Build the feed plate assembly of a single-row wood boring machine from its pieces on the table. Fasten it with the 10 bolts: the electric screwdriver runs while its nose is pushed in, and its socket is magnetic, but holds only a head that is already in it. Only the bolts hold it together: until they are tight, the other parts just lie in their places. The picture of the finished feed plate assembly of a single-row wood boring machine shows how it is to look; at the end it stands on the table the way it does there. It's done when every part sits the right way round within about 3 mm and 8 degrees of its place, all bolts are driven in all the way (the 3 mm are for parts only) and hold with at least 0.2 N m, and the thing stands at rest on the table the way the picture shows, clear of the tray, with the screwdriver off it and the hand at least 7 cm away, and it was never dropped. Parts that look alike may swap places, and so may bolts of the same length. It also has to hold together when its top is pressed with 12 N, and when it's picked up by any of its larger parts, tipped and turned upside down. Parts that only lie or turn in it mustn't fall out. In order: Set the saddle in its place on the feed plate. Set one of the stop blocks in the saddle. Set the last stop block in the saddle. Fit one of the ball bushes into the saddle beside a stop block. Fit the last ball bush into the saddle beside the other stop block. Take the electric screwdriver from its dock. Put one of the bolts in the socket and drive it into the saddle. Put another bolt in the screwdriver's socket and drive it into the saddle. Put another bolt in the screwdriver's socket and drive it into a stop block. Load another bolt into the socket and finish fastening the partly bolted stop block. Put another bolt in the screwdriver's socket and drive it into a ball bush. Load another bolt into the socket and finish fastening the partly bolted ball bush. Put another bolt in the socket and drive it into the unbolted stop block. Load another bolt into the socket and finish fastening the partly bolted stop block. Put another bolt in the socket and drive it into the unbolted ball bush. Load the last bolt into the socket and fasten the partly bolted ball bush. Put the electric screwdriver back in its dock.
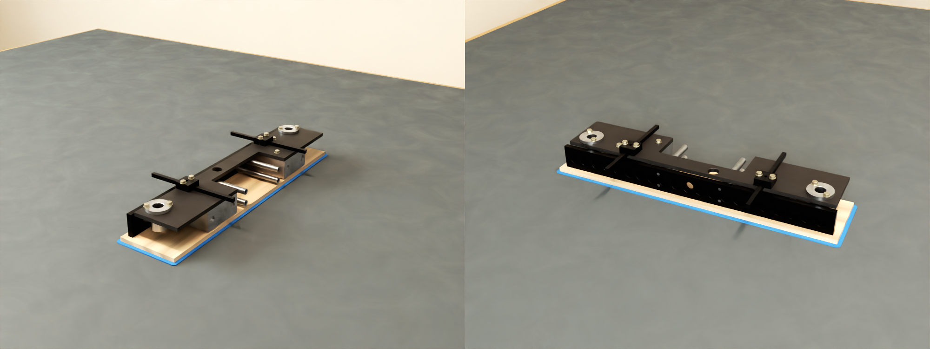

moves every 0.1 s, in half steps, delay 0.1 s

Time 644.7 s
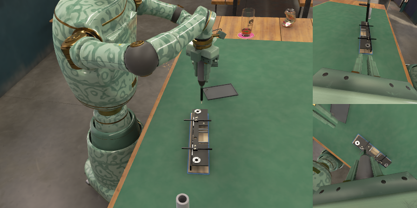C538 R529651475500600500571500429033e480596423 L537685524485561423406516531013e517644633

R485520411 L507522529556544447500
R485518411 L507518526549554450500
R485518408 L505514522541566453500
R485520408 L504512521535572457500
R487518412 L502512520530576463500
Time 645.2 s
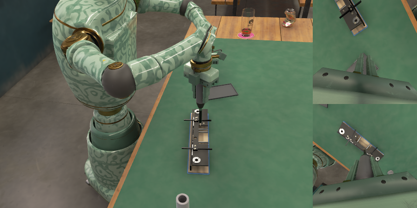C538 R525657449500600500571500430033e465603410 L540690531493592462450530581009e527634622

R486518413 L500510518525580469503
R485522418 L502510517522584474503
R486526429 L501508514519584477497
R489526450 L501508514517586483500
R494528472 L501506514514586486496e502506481
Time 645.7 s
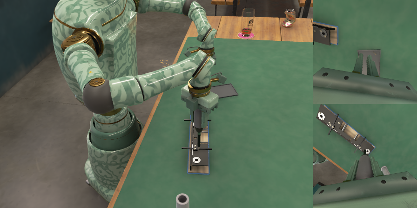C538 R522664429500600500571500430033e454609404 L541693535497599485530515594008e530632615

R497526487 L501506511511588486500
R498516496 L501506511512588489500
R499508502 L501506511509588492500
L501504511507588495500
L501504511507588495500
